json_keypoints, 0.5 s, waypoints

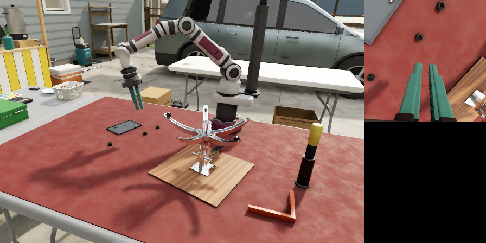R 266 -341 146, -1 27 -96, -30 92 26, 10. Camera 1217 218 557, -86 -32 -40, -36 93 3
{"arm": {"points": [267.1, -373.9, 262.0, 270.9, -355.2, 142.5, 261.9, -327.4, 150.4]}}

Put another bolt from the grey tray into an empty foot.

{"arm": {"points": [194.4, -467.3, 161.7, 218.7, -465.4, 43.3, 198.1, -443.2, 43.3]}}
